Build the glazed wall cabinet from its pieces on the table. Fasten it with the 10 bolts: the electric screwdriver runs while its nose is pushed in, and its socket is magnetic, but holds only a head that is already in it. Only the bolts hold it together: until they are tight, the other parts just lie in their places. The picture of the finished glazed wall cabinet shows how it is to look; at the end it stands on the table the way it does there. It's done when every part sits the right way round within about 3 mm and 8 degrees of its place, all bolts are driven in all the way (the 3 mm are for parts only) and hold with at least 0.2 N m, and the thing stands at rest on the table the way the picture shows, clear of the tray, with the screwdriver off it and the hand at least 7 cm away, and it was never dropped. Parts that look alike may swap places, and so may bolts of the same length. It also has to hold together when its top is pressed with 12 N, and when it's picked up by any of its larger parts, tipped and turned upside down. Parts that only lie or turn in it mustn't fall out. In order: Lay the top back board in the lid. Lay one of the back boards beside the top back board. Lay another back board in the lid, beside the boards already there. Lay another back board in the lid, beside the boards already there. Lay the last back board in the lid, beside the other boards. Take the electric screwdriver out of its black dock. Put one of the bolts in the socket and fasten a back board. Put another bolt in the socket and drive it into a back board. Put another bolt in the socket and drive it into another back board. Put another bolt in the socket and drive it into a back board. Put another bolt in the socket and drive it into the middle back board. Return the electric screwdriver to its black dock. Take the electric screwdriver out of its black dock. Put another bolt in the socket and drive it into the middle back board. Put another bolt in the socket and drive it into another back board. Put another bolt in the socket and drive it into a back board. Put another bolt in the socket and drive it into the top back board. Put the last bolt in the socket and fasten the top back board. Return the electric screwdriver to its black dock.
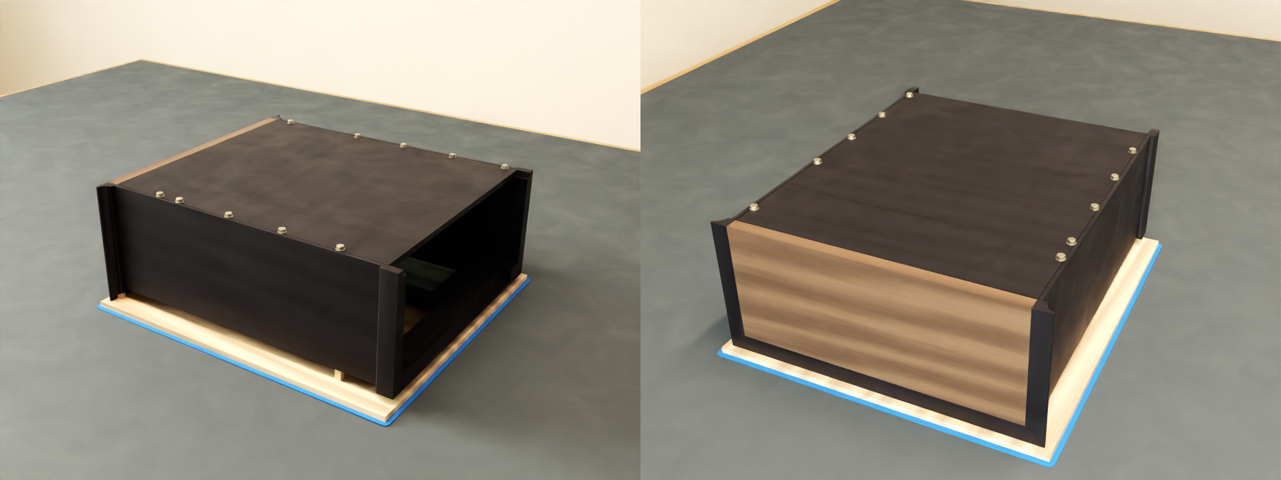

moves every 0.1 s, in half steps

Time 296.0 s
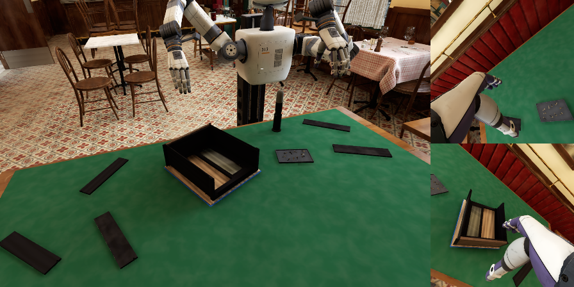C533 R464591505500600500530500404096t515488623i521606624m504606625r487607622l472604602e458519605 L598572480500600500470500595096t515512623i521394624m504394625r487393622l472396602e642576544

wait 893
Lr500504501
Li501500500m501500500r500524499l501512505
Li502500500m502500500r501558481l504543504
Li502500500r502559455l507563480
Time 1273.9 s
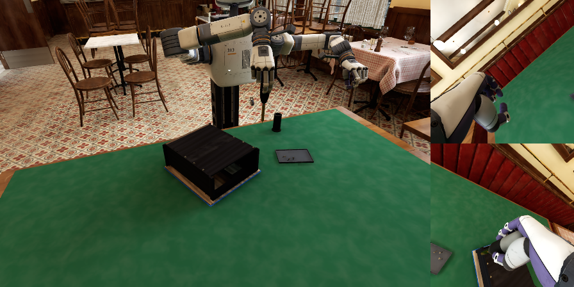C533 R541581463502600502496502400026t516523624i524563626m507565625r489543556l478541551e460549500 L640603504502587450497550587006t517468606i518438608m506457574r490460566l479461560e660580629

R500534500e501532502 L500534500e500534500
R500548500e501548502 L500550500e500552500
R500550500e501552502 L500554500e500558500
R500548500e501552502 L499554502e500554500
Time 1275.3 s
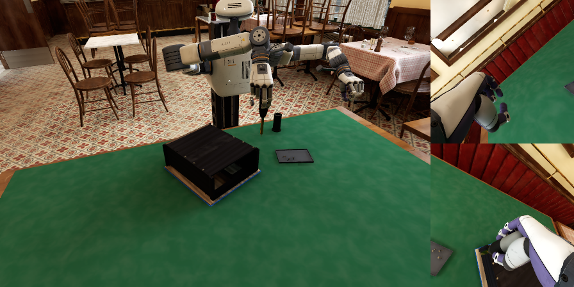C533 R541595463502600502496502400026t516523624i524563626m507565625r489543556l478541551e460563500 L640617504502587450497550587006t517468606i518438608m506457574r490460566l479461560e660594629

hold
hold
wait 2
Ri499491497
Rt500524493
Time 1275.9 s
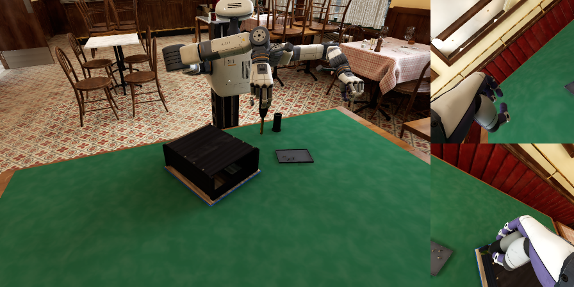C533 R541595463502600502496502400026t516523624i524563626m507565625r489543556l478541551e460563500 L640617504502587450497550587006t517468606i518438608m506457574r490460566l479461560e660594629

hold
hold
hold
hold
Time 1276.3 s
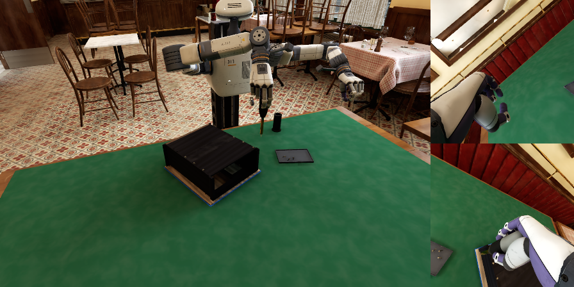C533 R541595463502600502496502400026t515523624i524562625m507565625r489543556l478541551e460563500 L640617504502587450497550587006t517468606i518438608m506457574r490460566l479461560e660594629

Rt502524492
hold
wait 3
Rt502524493
Re500490506
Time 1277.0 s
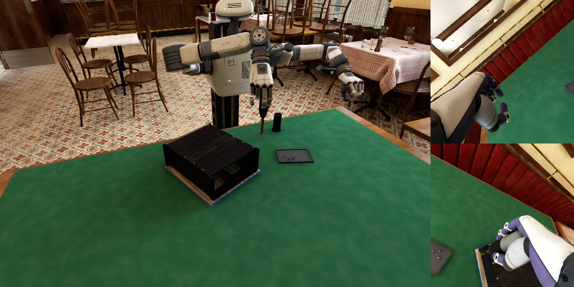C533 R541595463502600502496502400026t515523624i524562625m507565625r489543556l478541551e460563500 L640617504502587450497550587006t517468606i518438608m506457574r490460566l479461560e660594629

Re498468514
Re497448524
Ri498491497e499438529
Re503440532
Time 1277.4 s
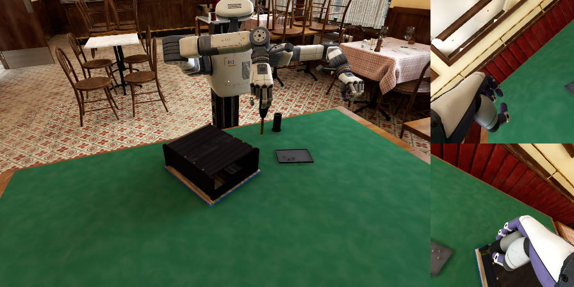C533 R541595463502600502496502400026t515523624i524562625m507565625r489543556l478541551e459554504 L640617504502587450497550587006t517468606i518438608m506457574r490460566l479461560e660594629

Re505442533
Re508442534
Re511448533
hold
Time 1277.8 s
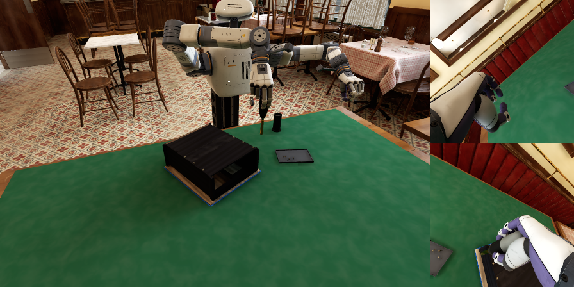C533 R541595463502600502496502400026t515523624i524562625m507565625r489543556l478541551e460543511 L640617504502587450497550587006t517468606i518438608m506457574r490460566l479461560e660594629

hold
hold
hold
hold
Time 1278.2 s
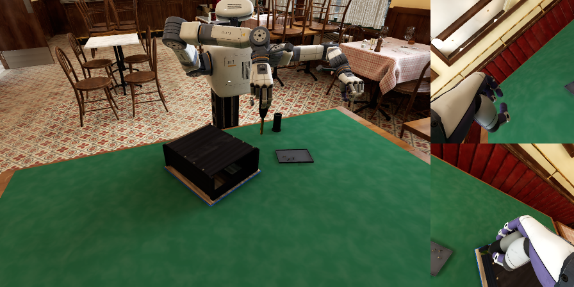C533 R541595463502600502496502400026t515523624i524562625m507565625r489543556l478541551e461542512 L640617504502587450497550587006t517468606i518438608m506457574r490460566l479461560e660594629

hold
hold
hold
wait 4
R489492507500504500500
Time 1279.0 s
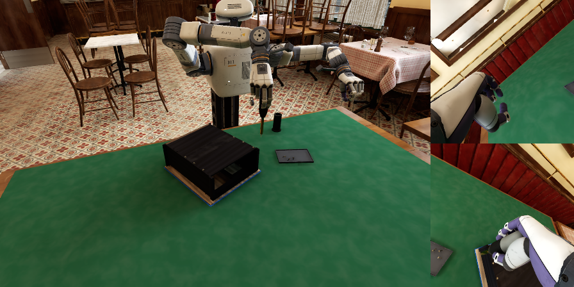C533 R541595463502600502496502400026t515523624i524562625m507565625r489543556l478541551e461542512 L640617504502587450497550587006t517468606i518438608m506457574r490460566l479461560e660594629

R474484515500510500500
R452478527500516500500e466478521
R432480538500522500500
R420490544500526500500
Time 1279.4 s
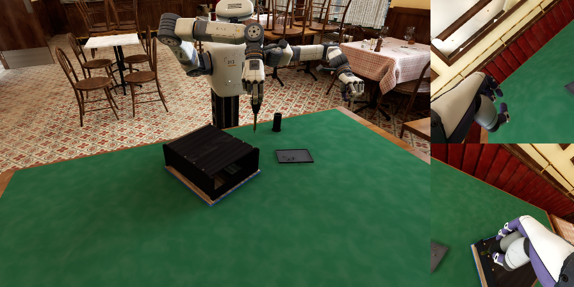C533 R532592467503600502486502401026t515523624i524562625m507565625r489543556l478541551e454539515 L640617504502587450497550587006t517468606i518438608m506457574r490460566l479461560e660594629

R413498547502530501500
R410504548502530501500e438490531
R411508550502532501500
R420510551502528501500
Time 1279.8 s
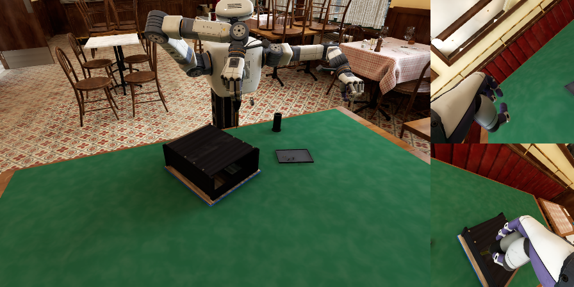C533 R515593477503600502466503406026t515523624i524562625m507565625r489543556l478541551e441537521 L640617504502587450497550587006t517468606i518438608m506457574r490460566l479461560e660594629

R428512545501526502500
R447518530501518502500
R472526517
R490522505
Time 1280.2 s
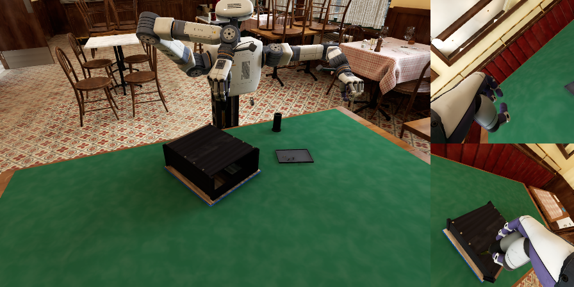C533 R504597483503600501454503411026t515523624i524562625m507565625r489543556l478541551e433539524 L640617504502587450497550587006t517468606i518438608m506457574r490460566l479461560e660594629

R498512501500502500500
hold
R499498502500500500500
hold
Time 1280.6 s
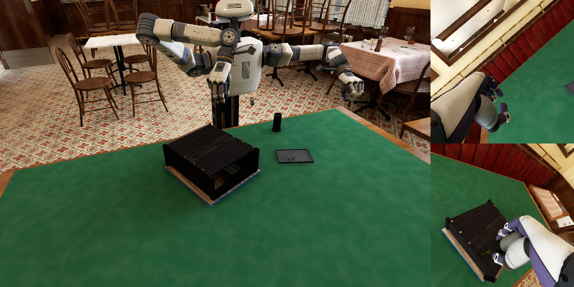C533 R503599483503600501453503412026t515523624i524562625m507565625r489543556l478541551e433540524 L640617504502587450497550587006t517468606i518438608m506457574r490460566l479461560e660594629

hold
hold
hold
hold
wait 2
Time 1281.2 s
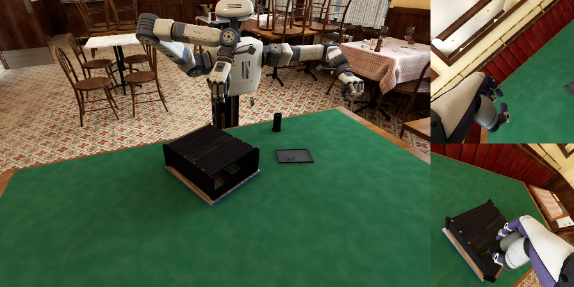C533 R503599483503600501453503412026t515523624i524562625m507565625r489543556l478541551e433540524 L640617504502587450497550587006t517468606i518438608m506457574r490460566l479461560e660594629

hold
R502498501
Rt502524493
hold
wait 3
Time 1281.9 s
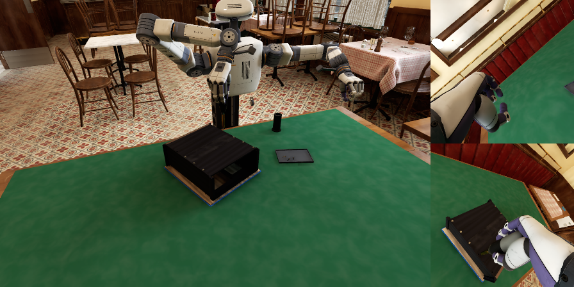C533 R504599483503600501453503412026t516523624i524562625m507565625r489543556l478541551e433539523 L640617504502587450497550587006t517468606i518438608m506457574r490460566l479461560e660594629

hold
hold
hold
hold
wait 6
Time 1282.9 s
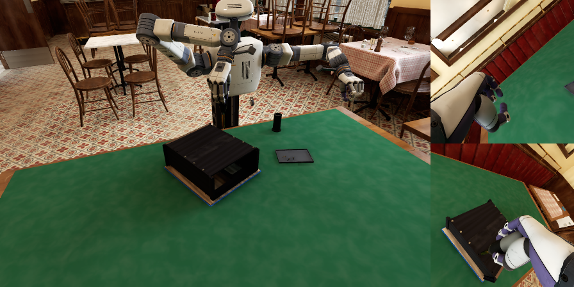C533 R504599483503600501453503412026t516523624i524562625m507565625r489543556l478541551e433539523 L640617504502587450497550587006t517468606i518438608m506457574r490460566l479461560e660594629

hold
hold
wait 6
R502500501e505496504
R506504500
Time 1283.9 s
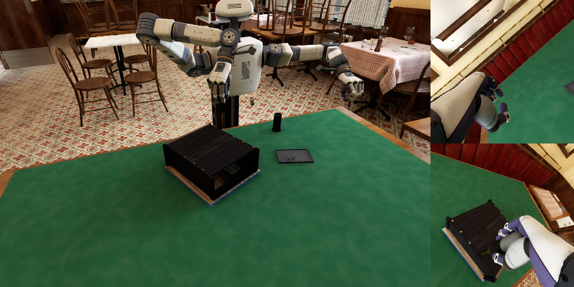C533 R504599483503600502453503412026t516523624i524562625m507565625r489543556l478541551e433539524 L640617504502587450497550587006t517468606i518438608m506457574r490460566l479461560e660594629

R508506500
R506508500
R504508499
R502508499
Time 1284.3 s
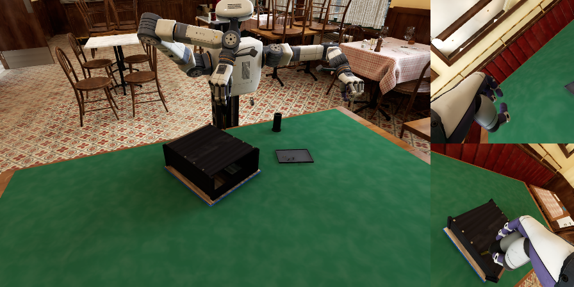C533 R505601483503600501453503412026t516523624i524562625m507565625r489543556l478541551e435539523 L640617504502587450497550587006t517468606i518438608m506457574r490460566l479461560e660594629

R500506500
R499504502
R499502502
R500502500
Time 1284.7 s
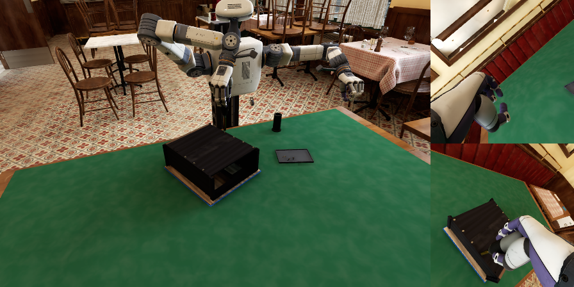C533 R505602483503600501453503412026t516523624i524562625m507565625r489543556l478541551e435540522 L640617504502587450497550587006t517468606i518438608m506457574r490460566l479461560e660594629

R500504500
R500504500
R500504500
R500506500
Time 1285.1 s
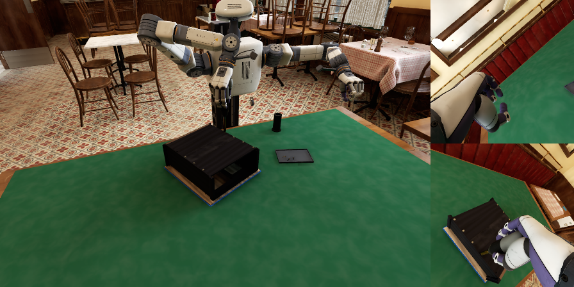C533 R505604483503600501453503412026t516523624i524562625m507565625r489543556l478541551e435540522 L640617504502587450497550587006t517468606i518438608m506457574r490460566l479461560e660594629

R500508500
R500506500
R500498500
hold
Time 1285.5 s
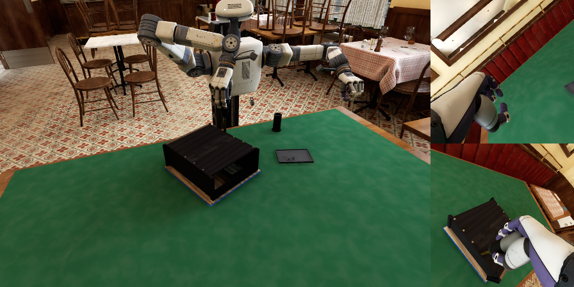C533 R505604483503600502453503412026t516523624i524562625m507565625r489543556l478541551e435540522 L640617504502587450497550587006t517468606i518438608m506457574r490460566l479461560e660594629

hold
hold
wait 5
Rt503528491i498489496m499485493
R500502500t503530490i498488496m499484492
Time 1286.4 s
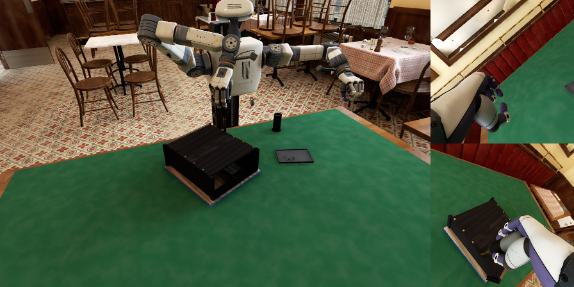C533 R505604483503600502453503412026t516523624i524562625m507565625r489543556l478541551e435540522 L640617504502587450497550587006t517468606i518438608m506457574r490460566l479461560e660594629

R500506500t503531489m499483492
R500508500
R498510499
R498508499
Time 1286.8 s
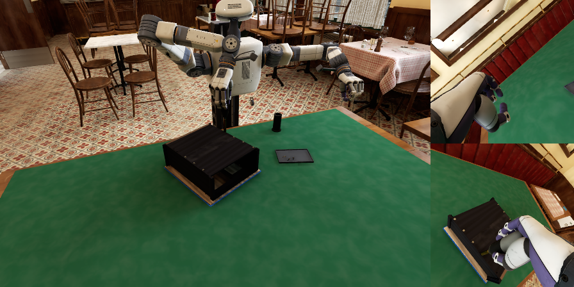C533 R505605483503600501453503412025t516524624i524562625m507565625r489543556l478541551e435541521 L640617504502587450497550587006t517468606i518438608m506457574r490460566l479461560e660594629

R500508500500502500500
Rm499484493
R500508500
R498508499
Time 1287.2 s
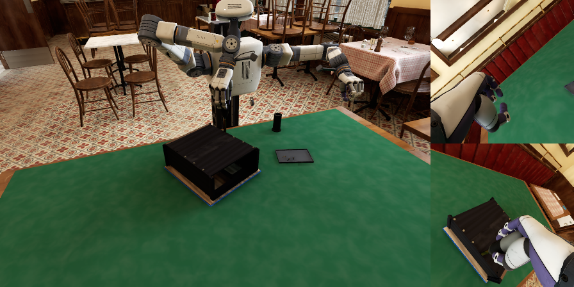C533 R505605483503600501453502412025t516524624i524562625m507565625r489543556l478541551e435541521 L640617504502587450497550587006t517468606i518438608m506457574r490460566l479461560e660594629

R498510499
hold
hold
hold
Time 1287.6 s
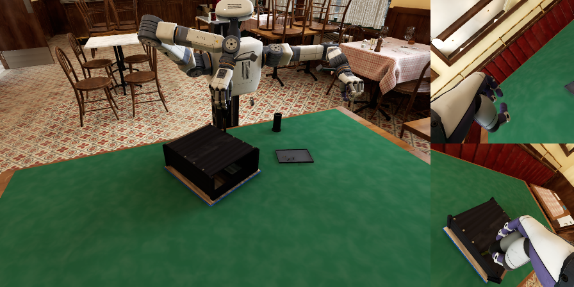C533 R505605483503600501453503412025t516524624i524562625m507565625r489543556l478541551e435541521 L640617504502587450497550587006t517468606i518438608m506457574r490460566l479461560e660594629

R501508498502502501500
R501510498
R500510500
hold
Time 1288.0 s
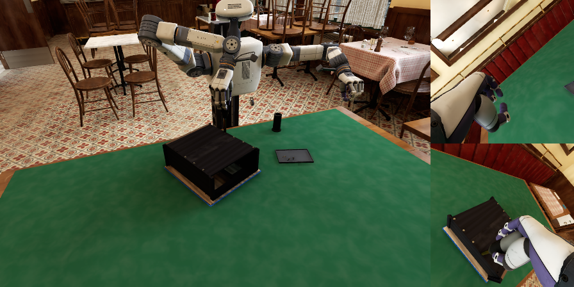C533 R505605483503600502452503412025t516524624i524562625m507565625r489543556l478541551e436541521 L640617504502587450497550587006t517468606i518438608m506457574r490460566l479461560e660594629

hold
Ri497488496
R499508502
R499508502500502500500
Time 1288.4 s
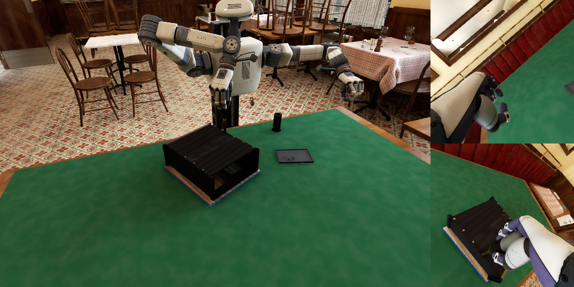C533 R505605483503600501452503412025t516524624i523562625m506565625r489543556l478541551e436541521 L640617504502587450497550587006t517468606i518438608m506457574r490460566l479461560e660594629

R498508501t502531490
hold
R498510499
hold
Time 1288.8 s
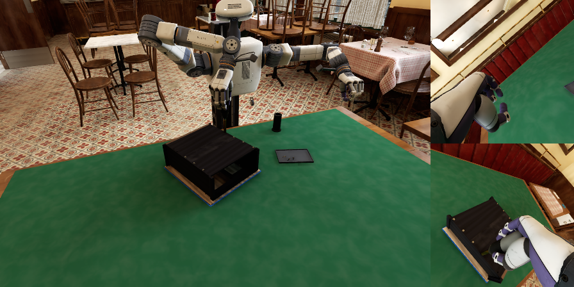C533 R505606483503600501451503413025t516524624i523562625m506565625r489543556l478541551e436541521 L640617504502587450497550587006t517468606i518438608m506457574r490460566l479461560e660594629

Rt502531489
R498508499
hold
R498510499
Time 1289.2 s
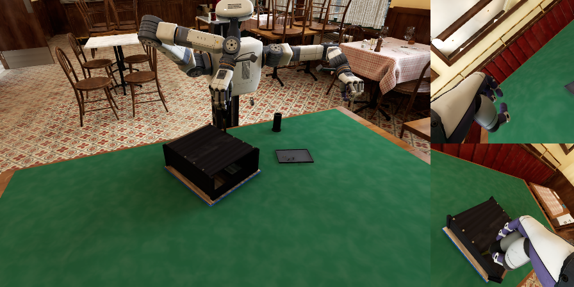C533 R505606483504600501451503413025t516524624i523562625m506565625r489543556l478541551e435541521 L640617504502587450497550587006t517468606i518438608m506457574r490460566l479461560e660594629

R500510500t501531489
hold
hold
R498508499501502502500
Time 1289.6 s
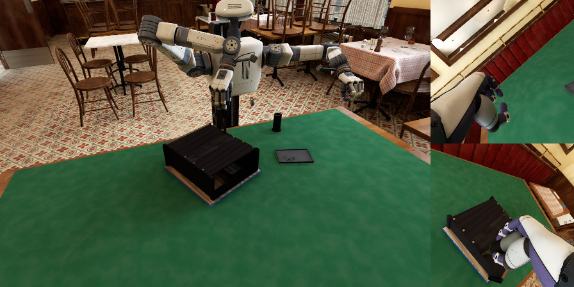C533 R505606483504600501451503413025t515524624i523562625m506565625r489543556l478541551e436541521 L640617504502587450497550587006t517468606i518438608m506457574r490460566l479461560e660594629

hold
R500510500
R500510500500500500500
hold
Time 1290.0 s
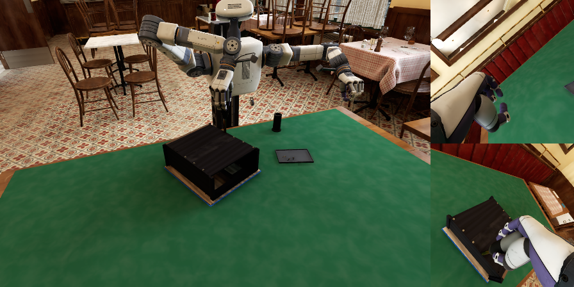C533 R505606483504600501450503413025t514524624i523562625m507565625r489543556l478541551e436541521 L640617504502587450497550587006t517468606i518438608m506457574r490460566l479461560e660594629

R498508501
R501498498500500500500t508531490i499490497
Rt510531490
R500502500
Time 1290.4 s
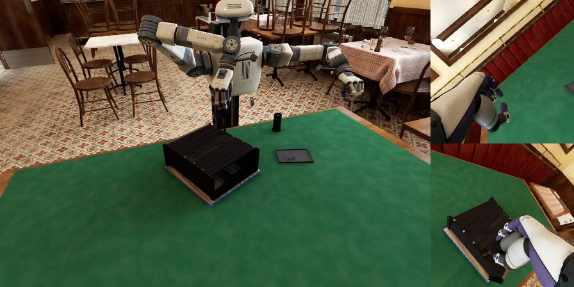C533 R505605483504600501451503413025t513523624i524561625m507565625r489544556l478541551e436541521 L640617504502587450497550587006t517468606i518438608m506457574r490460566l479461560e660594629

Ri498489496
Rt506531489
hold
hold
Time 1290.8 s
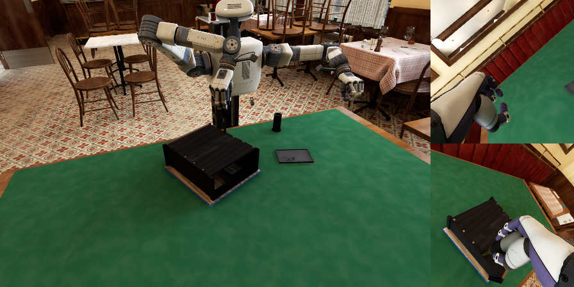C533 R505605483504600501451503413025t514523624i524561625m507565625r489544556l478541551e436541521 L640617504502587450497550587006t517468606i518438608m506457574r490460566l479461560e660594629

hold
hold
hold
Rt505531489
hold
